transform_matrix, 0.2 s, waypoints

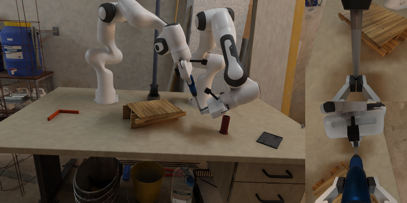R 506 165 292, 7 40 -91, 97 -25 -3, 37. L 521 246 134, -15 -85 -51, -99 17 0, 1. Camera 1473 -35 515, -94 2 -33, 0 100 5
right matrix: 0.244 0.967 0.073 0.506 0.880 -0.252 0.404 0.165 0.409 -0.034 -0.912 0.292; gripper: 0.037
left matrix: -0.087 -0.985 -0.147 0.521 -0.505 0.171 -0.846 0.246 0.859 0.000 -0.512 0.134; gripper: 0.001

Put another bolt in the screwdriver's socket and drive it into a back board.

right matrix: 0.243 0.967 0.071 0.506 0.881 -0.251 0.402 0.165 0.407 -0.035 -0.913 0.293; gripper: 0.027
left matrix: -0.086 -0.985 -0.147 0.521 -0.505 0.170 -0.846 0.246 0.859 0.001 -0.512 0.134; gripper: 0.007
